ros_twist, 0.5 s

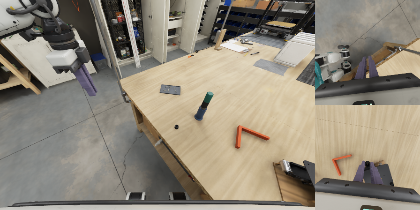R 290 -626 177, 0 0 -100, -80 -60 0, 20. L 471 260 232, -1 0 -100, 99 12 -1, 10. Base. Head 0 48. Camera 149 0 509, 67 0 -74, 0 -100 0

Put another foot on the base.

right_twist: {linear: {x: -0.022, y: -0.008, z: 0.001}, angular: {x: -0.01, y: 0.00, z: -0.03}}
right_gripper: {position: 0.000}
left_twist: {linear: {x: 0.008, y: -0.014, z: 0.001}, angular: {x: 0.00, y: 0.00, z: -0.03}}
left_gripper: {position: 0.010}
cmd_vel: {linear: {x: 0.002, y: 0.000}, angular: {z: -0.418}}
head: {pan: 0.00, tilt: 0.00}
